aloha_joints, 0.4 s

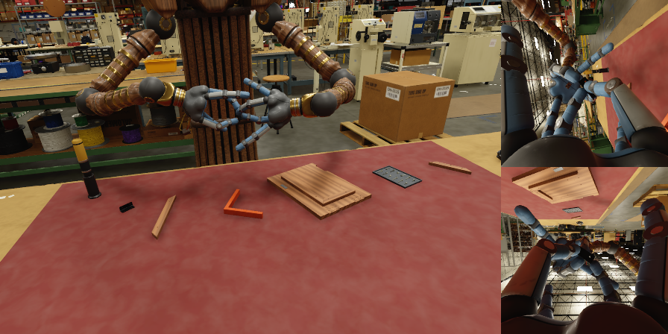R joints 65 54 -93 119 103 -53 -95, 560 1 282, 0 92 -38, -70 27 66, 34, tips 0 -25 178, 126 0 171, 1 29 178, -126 0 172. L joints 51 54 -85 92 134 -80 -42, 569 22 284, -44 -89 -14, -55 39 -74, 0, tips 0 13 178, 135 0 167, 0 -6 177, -133 0 168. Torso joints 358. Base. Camera 1596 -105 589, -89 13 -44, 17 98 -5
[0.894, 0.936, -1.479, 1.609, 2.339, -1.392, -0.725, 0.00, 0.000, 0.013, 0.178, 0.135, 0.000, 0.167, 0.000, -0.006, 0.177, -0.133, 0.000, 0.168, 1.134, 0.942, -1.618, 2.075, 1.806, -0.932, -1.654, 0.17, 0.000, -0.025, 0.178, 0.126, 0.000, 0.171, 0.001, 0.029, 0.178, -0.126, 0.000, 0.172, 0.358, 0.000, 0.000, 0.000]

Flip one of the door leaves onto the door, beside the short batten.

[0.894, 0.935, -1.479, 1.609, 2.339, -1.393, -0.725, 0.00, 0.000, 0.010, 0.177, 0.127, 0.000, 0.171, 0.000, -0.004, 0.176, -0.127, 0.000, 0.171, 1.134, 0.942, -1.618, 2.075, 1.806, -0.932, -1.654, 0.20, 0.000, -0.029, 0.179, 0.146, 0.000, 0.157, 0.000, 0.030, 0.180, -0.145, 0.000, 0.159, 0.358, 0.000, 0.000, 0.000]
